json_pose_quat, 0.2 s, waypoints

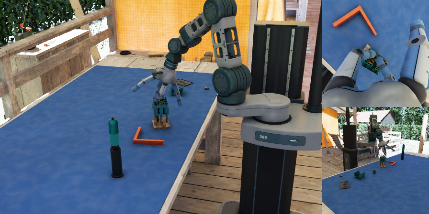R -9 -508 158, 9 -38 -92, -92 -39 7, 6, tips 0 -12 157, 112 0 148, 0 13 157, -112 0 148. Base. Camera 1534 59 823, -86 -31 -40, -32 95 -3
{"arm": {"position": [-0.009, -0.508, 0.158], "rotation": [0.137, 0.821, -0.536, 0.144], "gripper": 0.006, "thumb": [0.000, -0.012, 0.157], "index": [0.112, 0.000, 0.148], "middle": [0.000, 0.013, 0.157], "ring": [-0.112, 0.000, 0.148]}, "base": [0.000, 0.000, 0.000]}

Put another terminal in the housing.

{"arm": {"position": [-0.010, -0.508, 0.156], "rotation": [0.138, 0.820, -0.536, 0.144], "gripper": 0.000, "thumb": [0.000, -0.010, 0.156], "middle": [0.000, 0.010, 0.155]}}
